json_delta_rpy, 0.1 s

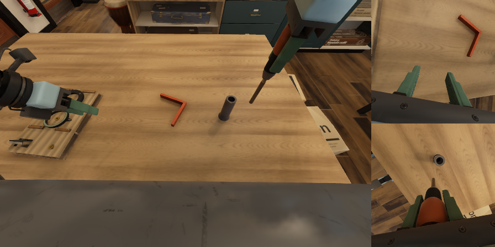R 474 -199 295, 0 0 -100, 97 -26 0, 37. L 420 289 170, 31 -31 -90, -17 -95 27, 50. Base. Camera 202 0 471, 51 1 -86, 1 -100 0

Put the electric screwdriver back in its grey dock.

{"right": {"grip": 0.00}, "base": {"forward": 0.1, "left": -1.9, "turn_left": 0.0}}
